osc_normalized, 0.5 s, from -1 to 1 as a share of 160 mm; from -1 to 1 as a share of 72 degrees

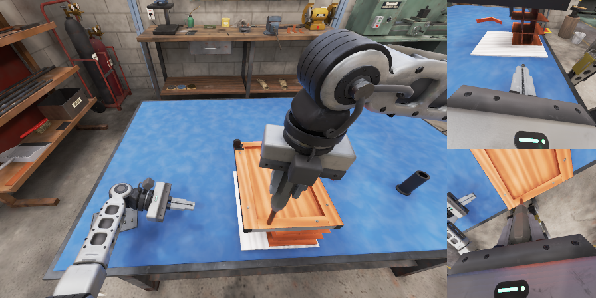R 297 -111 1089, 0 0 -100, -21 -98 0, 29. L 396 106 832, -1 -96 -29, -99 6 -16, 2. Base. Head 0 45. Camera 120 0 1366, 71 0 -71, 0 -100 0

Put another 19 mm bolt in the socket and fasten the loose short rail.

[0.000, 0.000, 0.000, 0.000, 0.000, 0.000, 1.00, 0.029, -0.258, 0.009, -0.138, 0.116, 0.028, 0.95, 0.000, 0.000, 0.000, 0.000, 0.000]
